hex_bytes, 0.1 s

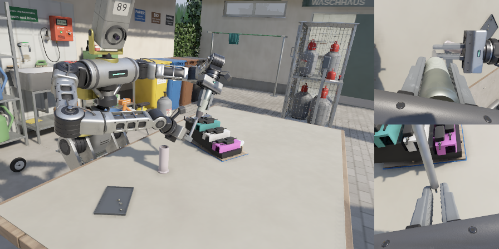R 29 404 1008, 59 56 58, 70 1 -71, 13. L 88 268 1057, -23 86 -45, -78 -44 -44, 34. Base. Camera 526, 2 32 95, 100 -7 0

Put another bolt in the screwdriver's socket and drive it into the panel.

7FF8077E8800800800E268017F87DB800800800C8D800800800
